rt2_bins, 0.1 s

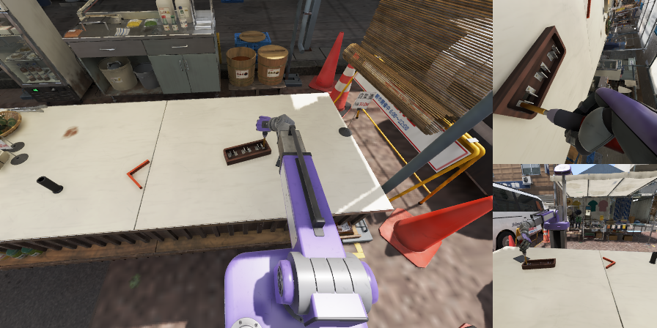R 793 -7 920, 65 -29 -70, 30 95 -12, 10, tips 15 33 121, 21 62 123, 4 56 122, -12 55 120, -27 57 107. Base. Head -5 54. Camera 30 165 1653, 58 -5 -81, -9 -100 0

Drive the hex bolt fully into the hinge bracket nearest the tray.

0 128 128 128 128 128 128 254 128 128 128 128 128 128 128 128 128 128 128 128 128 128 128 128 128 128 128 128
